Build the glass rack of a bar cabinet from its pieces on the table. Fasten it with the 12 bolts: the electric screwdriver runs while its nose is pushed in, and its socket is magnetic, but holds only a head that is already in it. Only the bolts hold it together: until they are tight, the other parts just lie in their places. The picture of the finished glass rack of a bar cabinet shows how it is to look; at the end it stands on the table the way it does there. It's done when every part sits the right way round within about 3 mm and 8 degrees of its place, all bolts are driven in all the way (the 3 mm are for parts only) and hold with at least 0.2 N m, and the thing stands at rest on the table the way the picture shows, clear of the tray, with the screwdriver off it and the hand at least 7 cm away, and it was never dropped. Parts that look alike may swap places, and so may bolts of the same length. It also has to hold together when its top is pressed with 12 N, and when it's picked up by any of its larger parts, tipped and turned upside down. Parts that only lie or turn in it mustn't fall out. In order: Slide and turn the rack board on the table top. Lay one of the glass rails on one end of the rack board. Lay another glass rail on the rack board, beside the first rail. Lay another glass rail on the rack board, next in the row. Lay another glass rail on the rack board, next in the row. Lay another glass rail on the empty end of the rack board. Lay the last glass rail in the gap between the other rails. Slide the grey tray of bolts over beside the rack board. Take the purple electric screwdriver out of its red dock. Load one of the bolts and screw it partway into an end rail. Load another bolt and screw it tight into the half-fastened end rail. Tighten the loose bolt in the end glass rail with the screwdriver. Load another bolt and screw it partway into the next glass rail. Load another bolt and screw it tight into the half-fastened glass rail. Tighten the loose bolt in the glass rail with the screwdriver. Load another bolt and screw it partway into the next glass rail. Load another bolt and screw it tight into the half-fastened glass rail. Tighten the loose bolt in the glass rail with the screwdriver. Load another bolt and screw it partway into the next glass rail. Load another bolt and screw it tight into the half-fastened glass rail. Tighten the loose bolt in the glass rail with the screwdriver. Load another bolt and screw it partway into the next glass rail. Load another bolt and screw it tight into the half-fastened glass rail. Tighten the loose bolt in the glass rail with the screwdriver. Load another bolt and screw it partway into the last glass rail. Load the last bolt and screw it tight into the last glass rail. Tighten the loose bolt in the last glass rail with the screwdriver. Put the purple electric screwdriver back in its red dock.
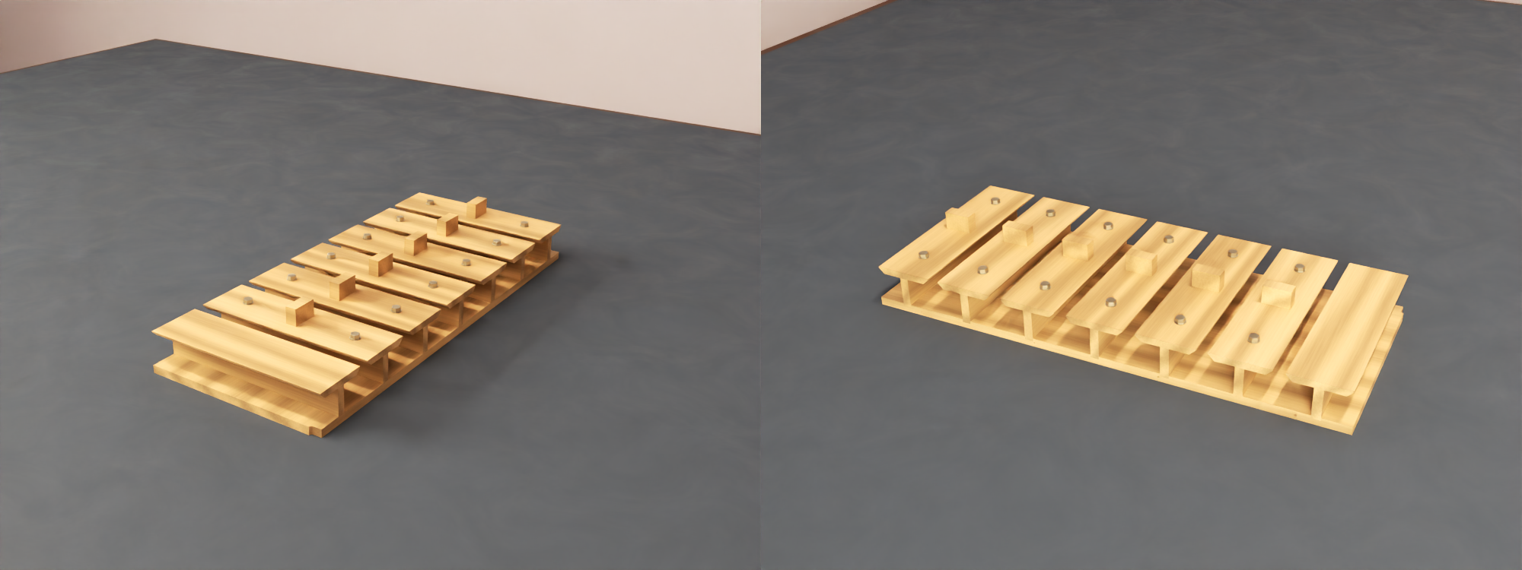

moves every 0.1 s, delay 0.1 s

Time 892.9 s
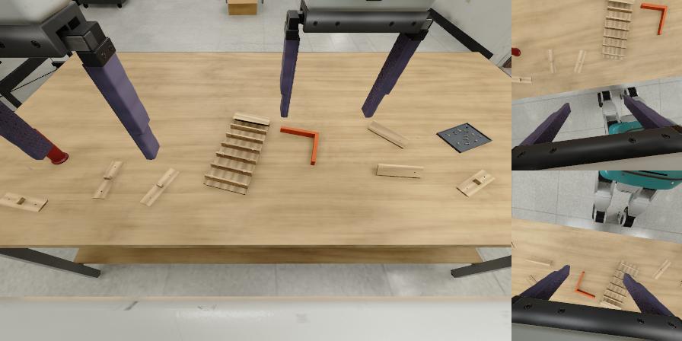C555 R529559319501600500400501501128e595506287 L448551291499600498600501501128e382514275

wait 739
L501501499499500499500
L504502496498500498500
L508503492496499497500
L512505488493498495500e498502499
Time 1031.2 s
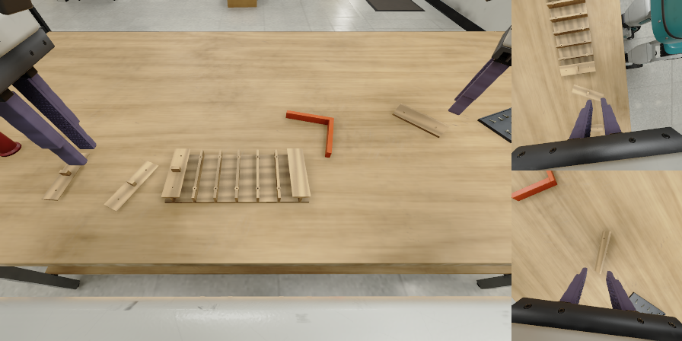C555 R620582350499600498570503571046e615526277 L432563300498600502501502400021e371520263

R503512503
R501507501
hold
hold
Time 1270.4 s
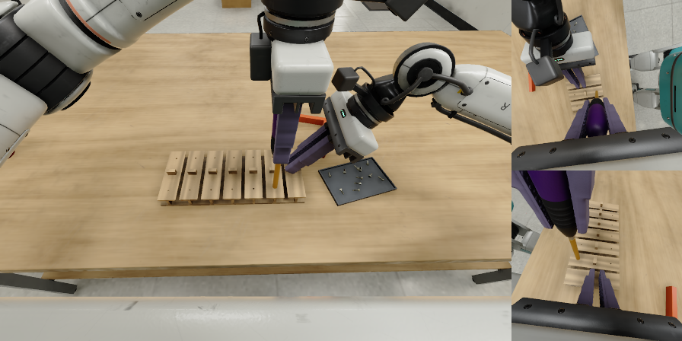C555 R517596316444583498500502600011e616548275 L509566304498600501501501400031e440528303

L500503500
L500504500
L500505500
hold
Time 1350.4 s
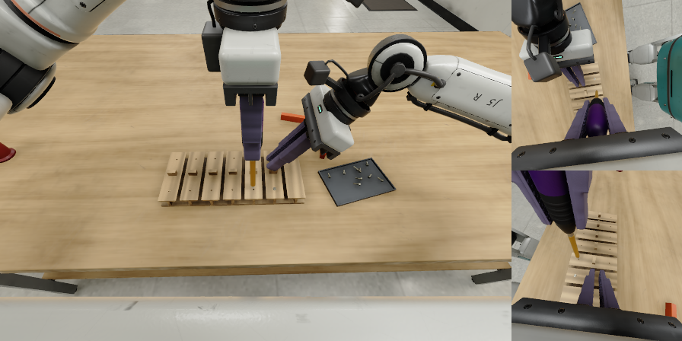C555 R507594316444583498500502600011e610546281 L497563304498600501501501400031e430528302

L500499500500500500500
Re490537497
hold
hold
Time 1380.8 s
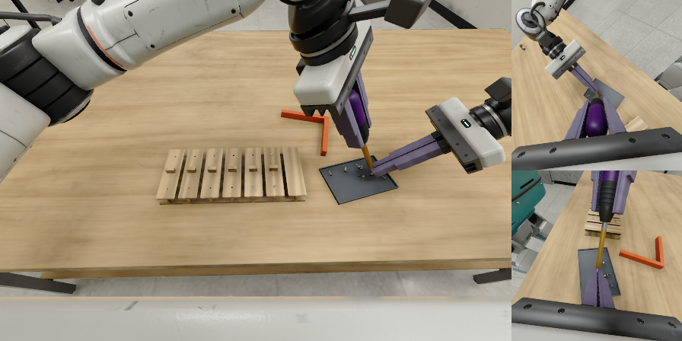C555 R563595312433574499500502600001e634543242 L545566313554584502458530414031e437533303

L500499500487480500500
L500499500486479499500
L500500500486479499500
L500499500486479500500
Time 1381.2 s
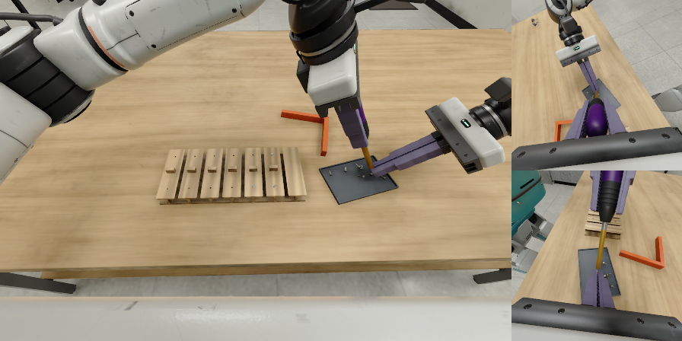C555 R563595312433574498500502600002e634543242 L545566313554584501490508401031e437533303

L500499500487479500500
L500499500487480500500
L500500500486480500500
L500500500486479500500
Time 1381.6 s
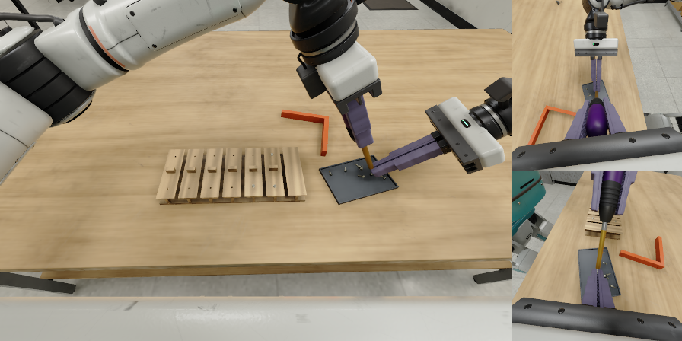C555 R563595312433574499500502600002e634543242 L545566313553585501517490402031e437533303

L500499500487479500500
L500499500487481500500
L500499500491488500500
hold
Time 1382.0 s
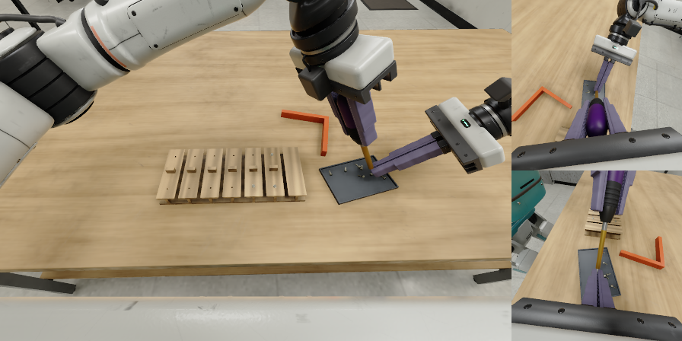C555 R563595312433574498500502600002e634543242 L545566313553585499544472415031e438533303

L500499499500499500500
hold
hold
Le521548495
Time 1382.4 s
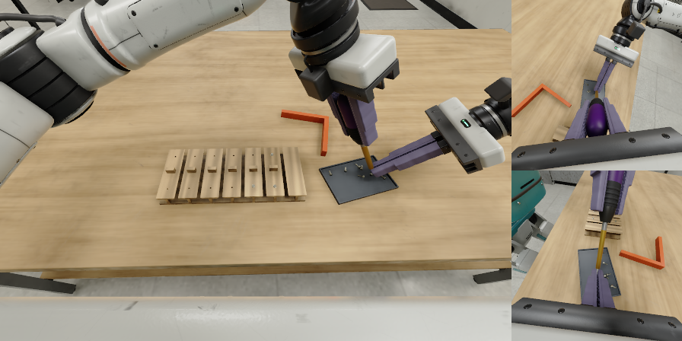C555 R563595312433574498500502600002e634543242 L545566313552585500546472416031e438533303

Re500500499 L500500500
L500501501499500499500
hold
hold
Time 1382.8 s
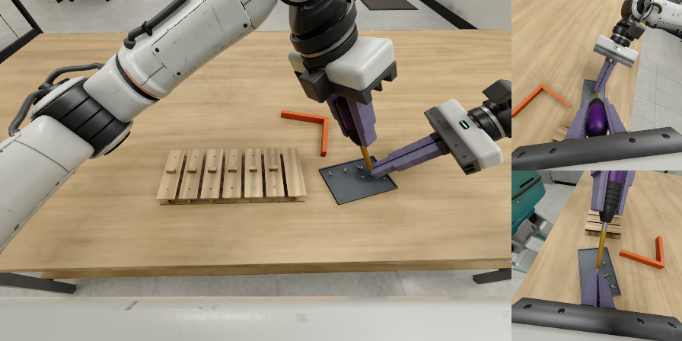C555 R563596312433574498500502600002e633544242 L545567313553585499546471416031e443546302

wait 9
R499500500500500500514
R499500500500500500509
hold
R500500500
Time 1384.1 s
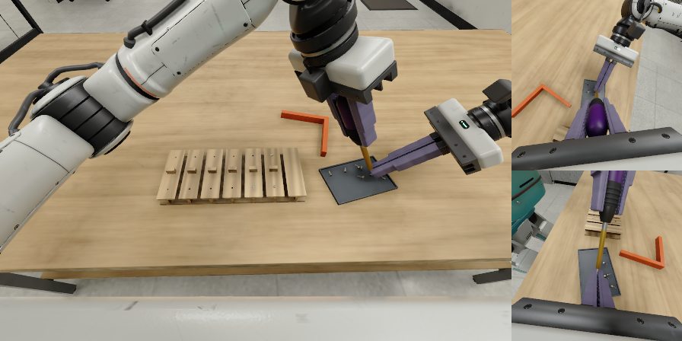C555 R563596312433574498500502600004e633544242 L545567313552585500546471416031e443546302

hold
hold
L499498500
L497495500
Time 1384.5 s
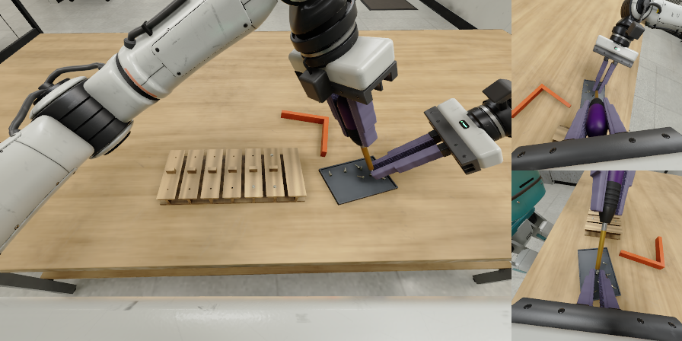C555 R563596312433574498500502600011e633544242 L545567313553585499545471416031e443546302

R500499500 L493491500
R499498500 L487484501
R497494500 L481480501501502502500
R492485500 L475481504503505506500
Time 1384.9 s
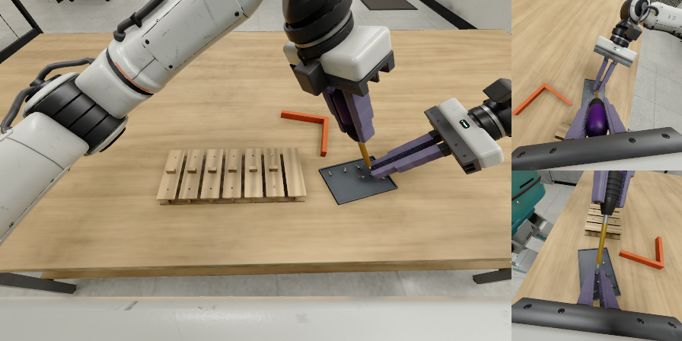C555 R562595312433574498500502600011e633544242 L541562314553585499545471416031e440543302

R484479500 L470485506504508509500
R473480499500500499500 L467489508505510511500
R463485499500500497500 L466493509505511513500
R455492499500500497500 L467495509505512514500
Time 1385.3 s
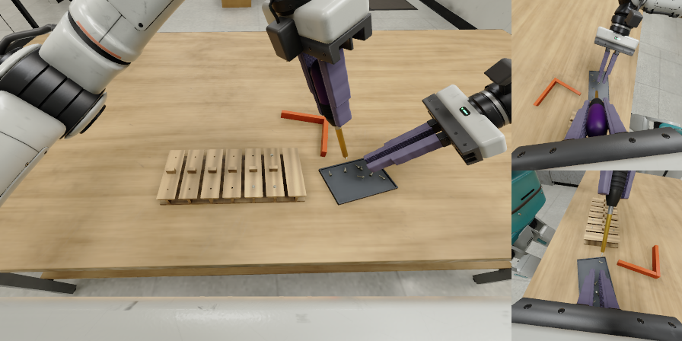C555 R556588312434575498500502600011e633544245 L530557316542591499539481410031e438537303

R451498499500500497500 L467496509505512514500
R450500499501500497500 L468496510504512513500
R450500498501500496500 L468496510503512513500
R450501498500500496500 L468497509503512513500
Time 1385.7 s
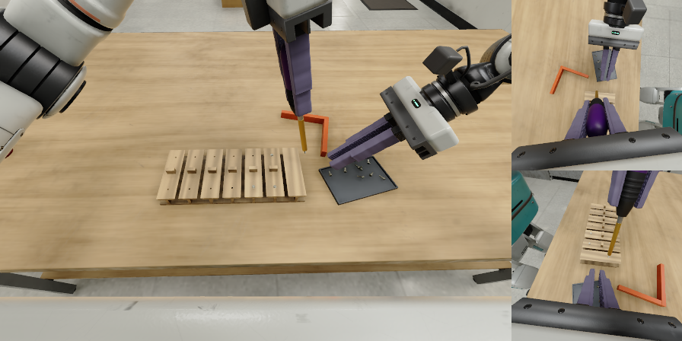C555 R532586312439579499500502600011e624550263 L513555321520598500522495402031e437527303

R452501499500500497500 L468498509503512513500
R456501499500500497500 L471501508502511512500
R463503498500500498500 L477506506501509510500
R475506499501500499500 L486511504500505506500
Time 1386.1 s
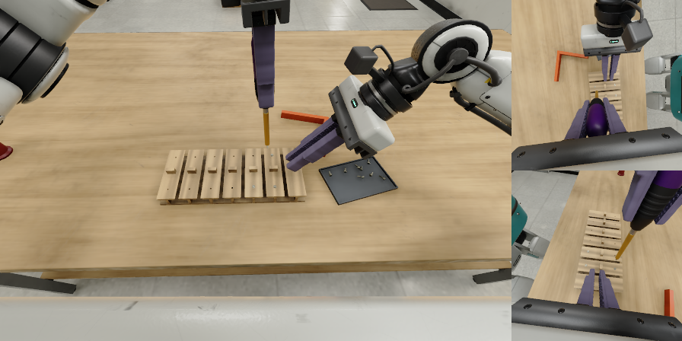C555 R514587311443582498500502600011e614552275 L502555324504600501506501400031e436523302

R487508500 L494514502500502503500
R495509500500500500500 L498513501500501501500
R499509500 L499508500
R500506500 L500503500
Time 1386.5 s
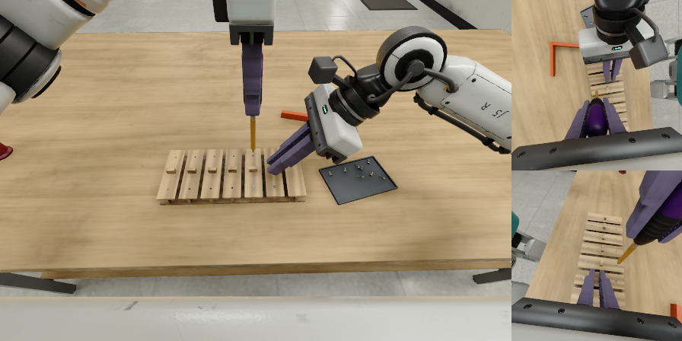C555 R507590311444583498500502600011e609554280 L497560325497600501501501400031e434524302

R501504500
hold
hold
hold
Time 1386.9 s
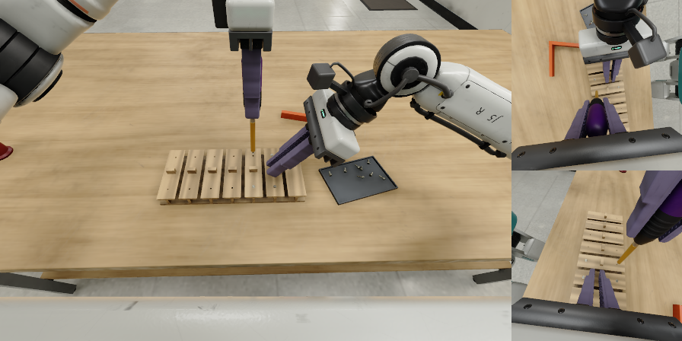C555 R507592311444583498500502600011e609555279 L497561325498600501501501400031e433525302

hold
Re491521498
hold
hold
hold
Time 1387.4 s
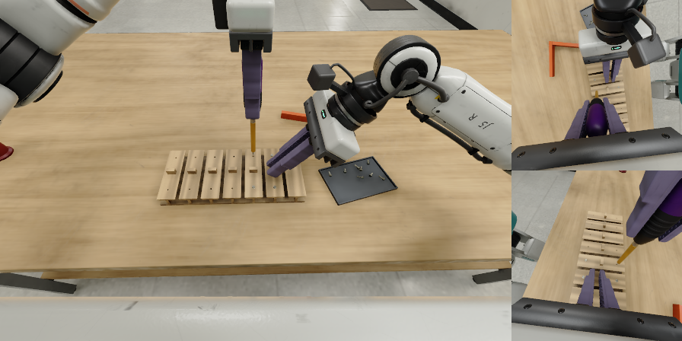C555 R507592311444583498500502600011e607560279 L498562325498600501501501400031e433525302

hold
hold
hold
hold
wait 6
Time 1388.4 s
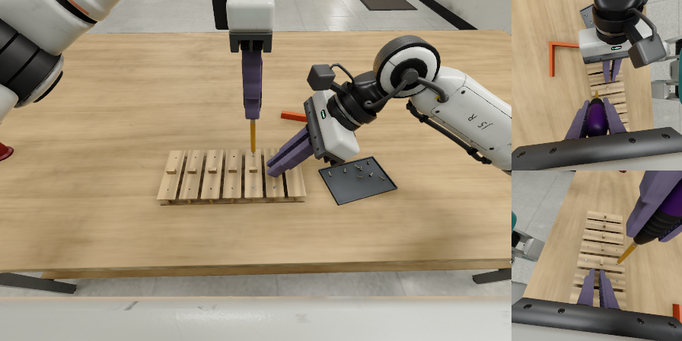C555 R507592311444583499500502600011e607560279 L498562325498600501501501400031e433525302

hold
hold
hold
hold
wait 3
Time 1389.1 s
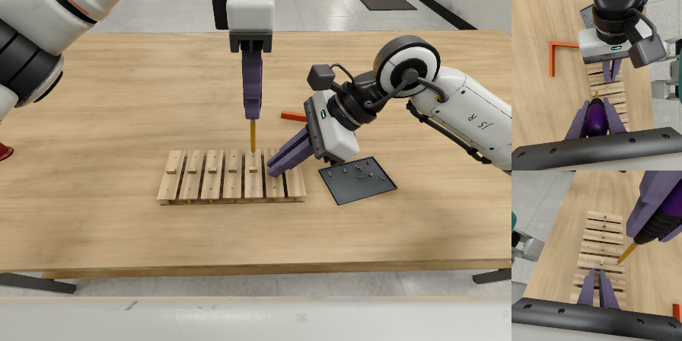C555 R507592311444583499500502600011e607560279 L498562325498600501501501400031e433525302

hold
hold
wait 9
L500500500
L500501500
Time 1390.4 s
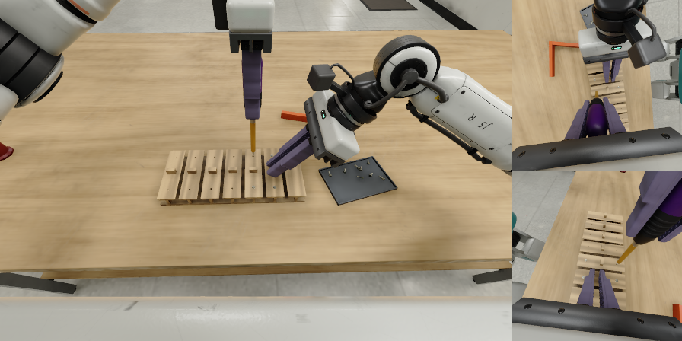C555 R507592311444583499500502600011e607560279 L498562325498600501501501400031e433525302

L499503500
L499503500
L500502500
L500502500
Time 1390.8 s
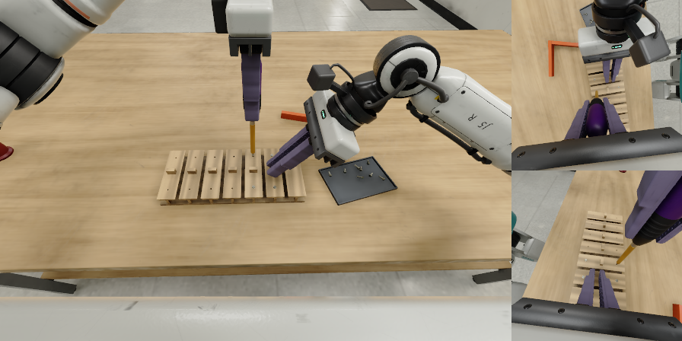C555 R507592311444583499500502600011e607560279 L497563325498600501501501400031e433526302

L500503500
L500503500
hold
L500500500
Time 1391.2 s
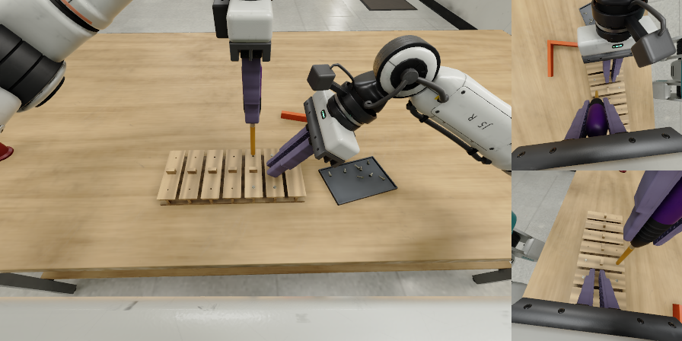C555 R507592311444583499500502600011e607560279 L497564325498600501501501400031e433527302

hold
hold
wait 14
L500500500
L500501501
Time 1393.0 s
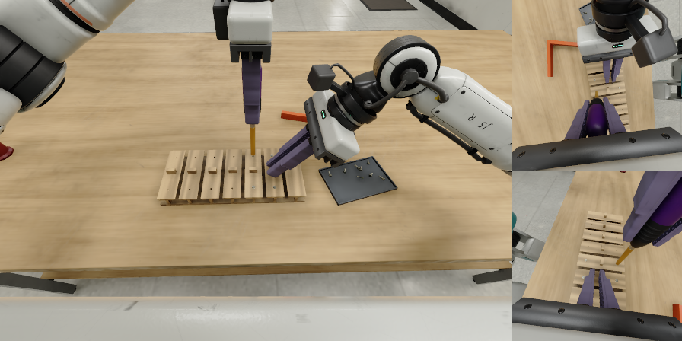C555 R507592311444583499500502600011e607560279 L497565325498600501501501400031e433527302

L499503501
L499504500
L500503500
L500505500
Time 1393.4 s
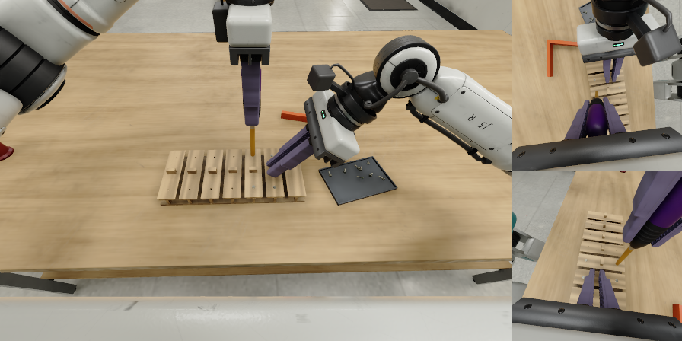C555 R507592311444583499500502600011e607560279 L497565326498600501501501400031e432528303

hold
L500504500
L500504500
hold
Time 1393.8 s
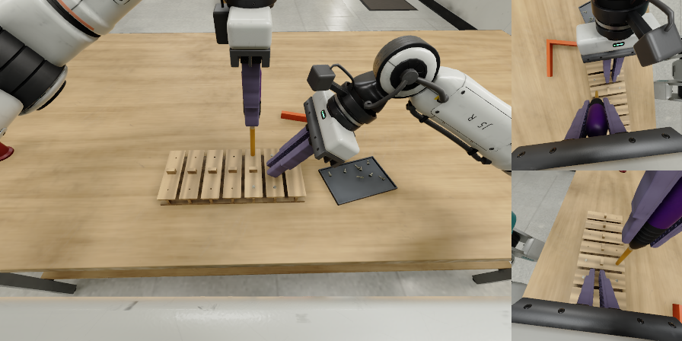C555 R507592311444583499500502600011e607560279 L497566325498600502501502400031e432528303

hold
hold
hold
hold
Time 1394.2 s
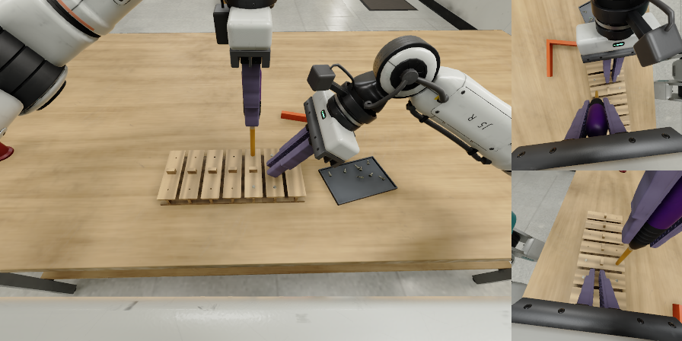C555 R507592311444583499500502600011e607560279 L497566325498600502501502400031e432528303

hold
hold
hold
hold
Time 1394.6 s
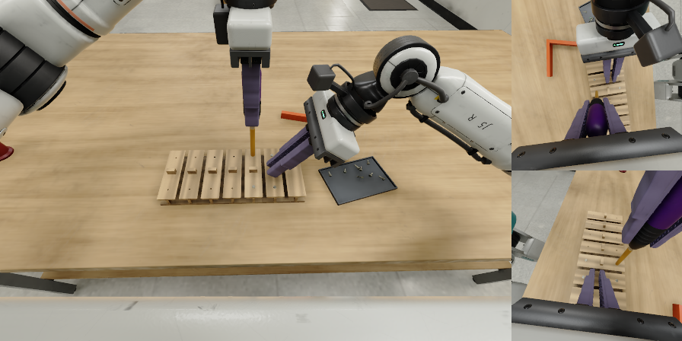C555 R507592311444583499500502600011e607560279 L497566325498600502501502400031e432528303

hold
hold
hold
L500501501
L500500501
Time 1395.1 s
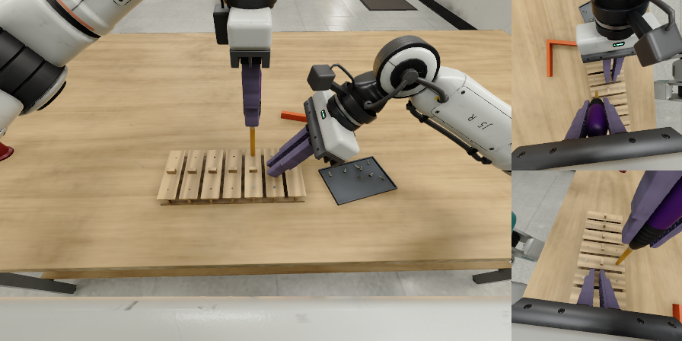C555 R507592311444583499500502600011e607560279 L497566325498600502501502400031e432528303

hold
L500501500
hold
hold
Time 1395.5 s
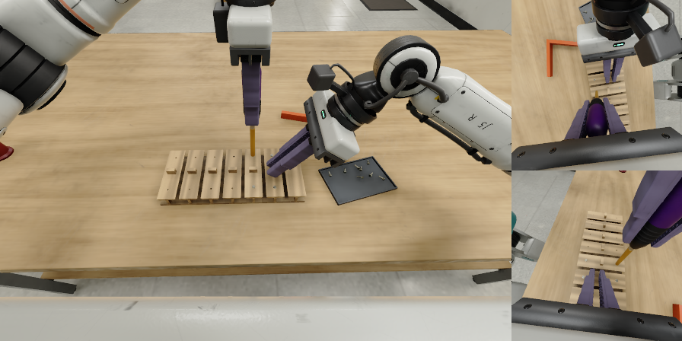C555 R507592311444583499500502600011e607560279 L497566326498600501501501400031e432528303

Le502506500
Re500500501
hold
hold
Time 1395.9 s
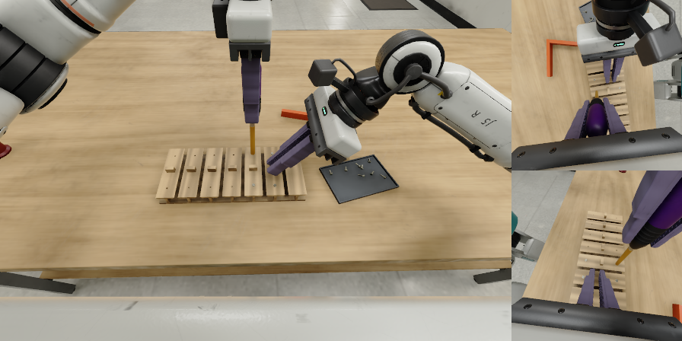C555 R507591311444583499500502600011e607560279 L497564325498600501501501400031e433528303

hold
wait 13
L500502500
L500504500
L500505500
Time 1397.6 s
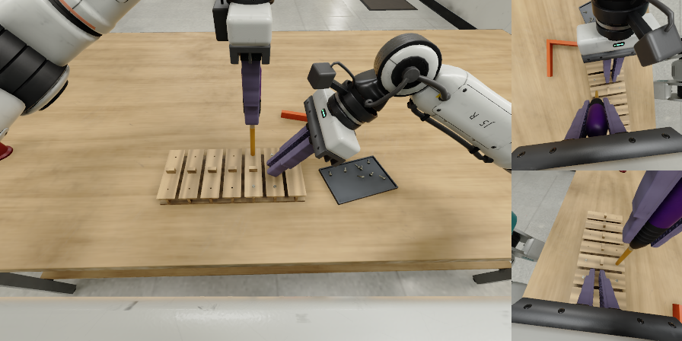C555 R507591311444583499500502600011e607560279 L497565326498600501501501400031e433528303

L500505500
hold
hold
hold
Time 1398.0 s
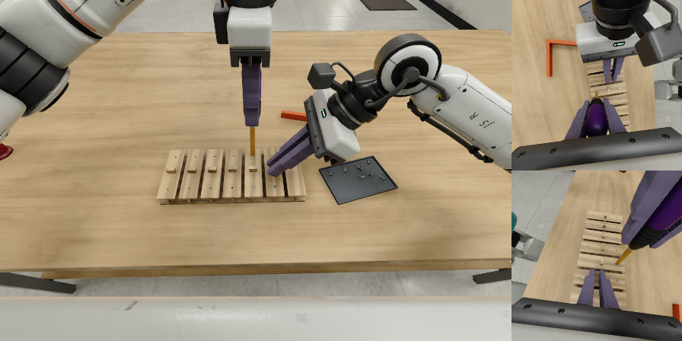C555 R507591311444583499500501600011e607560279 L497566326498600502501502400031e433529303

hold
L500504500
hold
hold
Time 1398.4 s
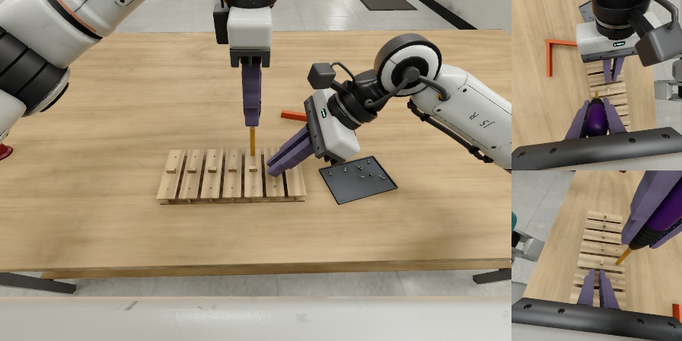C555 R507591311444583499500501600011e607560279 L497566325498600502501502400031e433529303

hold
hold
hold
L500504501
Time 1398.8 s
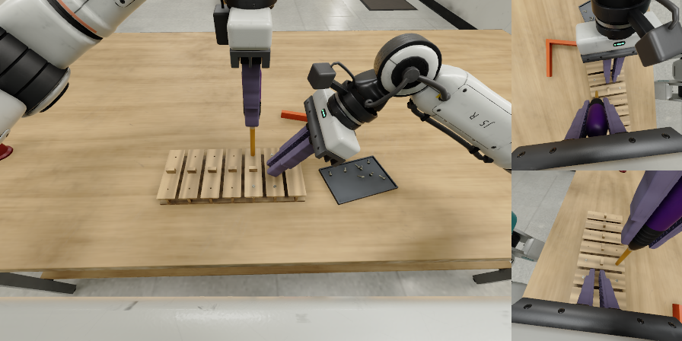C555 R507591311444583499500501600011e607560279 L497566325498600502501502400031e433529303

hold
hold
hold
hold
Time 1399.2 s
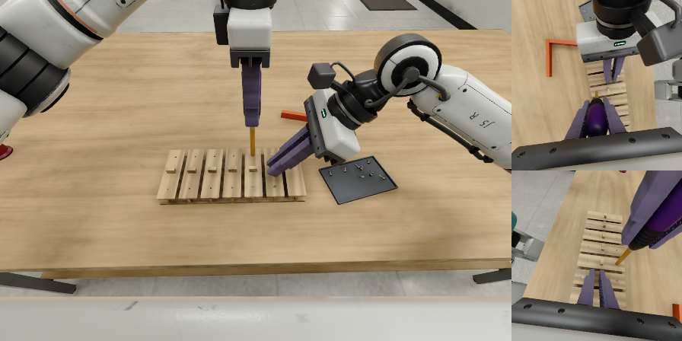C555 R507591311444583499500501600011e607560279 L497566326498600501501501400031e433529303

L500504500
hold
hold
hold
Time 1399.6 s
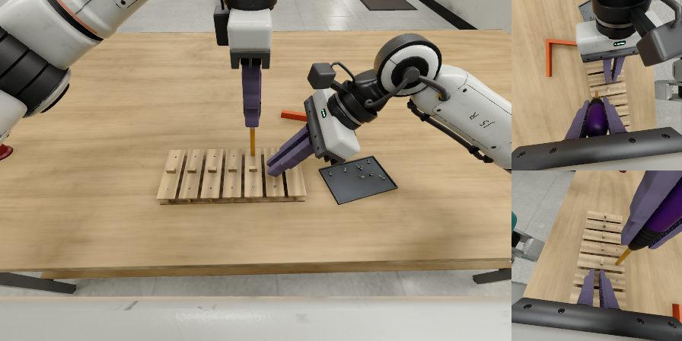C555 R507591311444583499500501600011e607560279 L497566326498600501501501400031e433529303

hold
hold
hold
hold
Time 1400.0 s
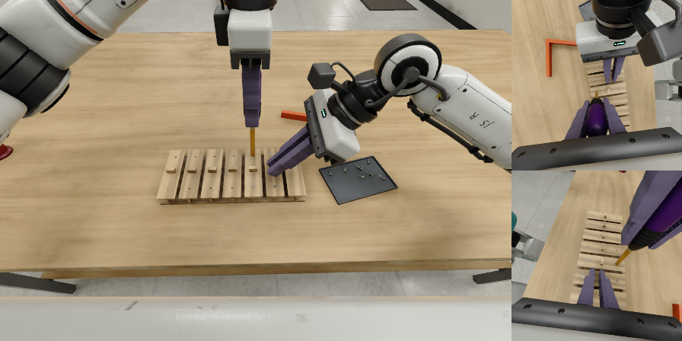C555 R507591311444583499500501600011e607560279 L497566326498600501501501400031e433529303

hold
hold
hold
hold
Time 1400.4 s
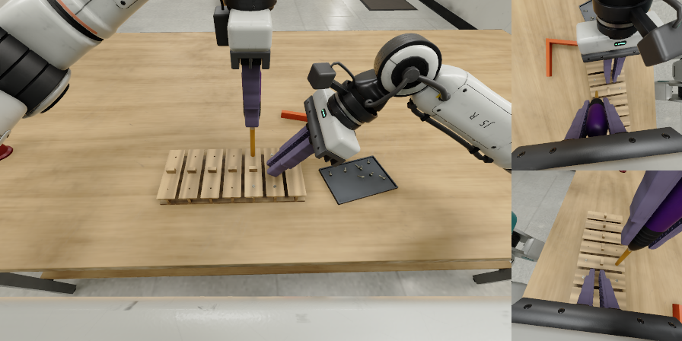C555 R507591311444583499500501600011e607560279 L497566326498600501501501400031e432529303

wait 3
L500502500
L500499500
L500498500
L500499500
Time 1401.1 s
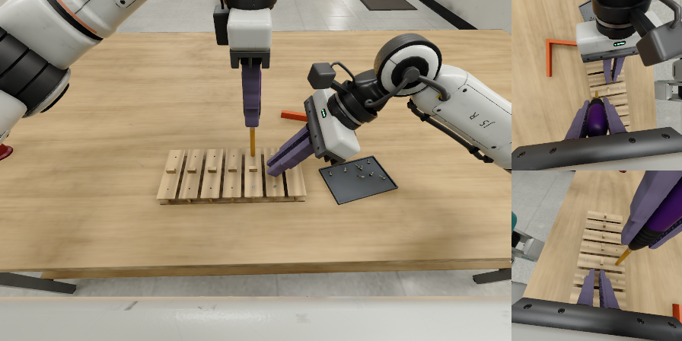C555 R507591311444583499500502600011e607560279 L497566326498600501501501400031e433529303

hold
hold
hold
hold
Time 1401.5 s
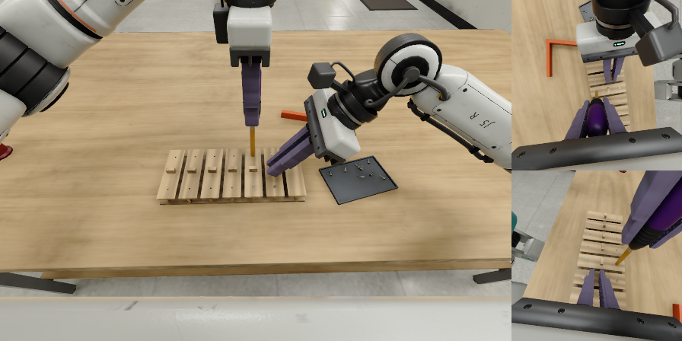C555 R507591311444583499500502600011e607560279 L497566325498600501501501400031e433529303

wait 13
L500498500
L500496500
L500490499
L500483497
L501483489
L501488480
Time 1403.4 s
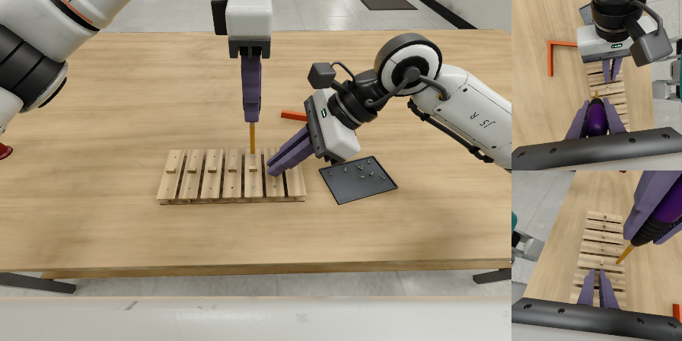C555 R507591311444583499500502600011e607560279 L497562325498600501501501400031e433527302

L500493472
L500497466
L500500467
L500503471
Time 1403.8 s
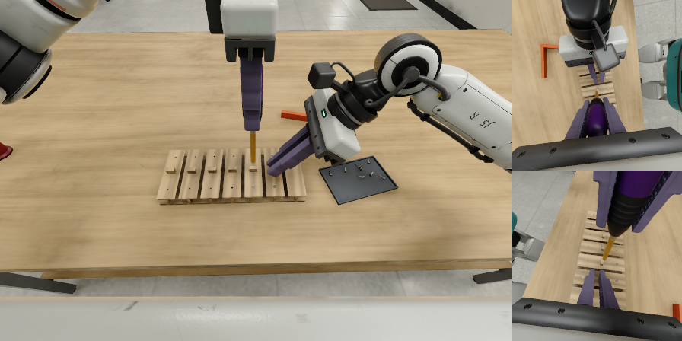C555 R507591311444583498500502600011e607560279 L498559313498600502501502400031e431524302

L500508480
L500511489
L500512496
L500511499
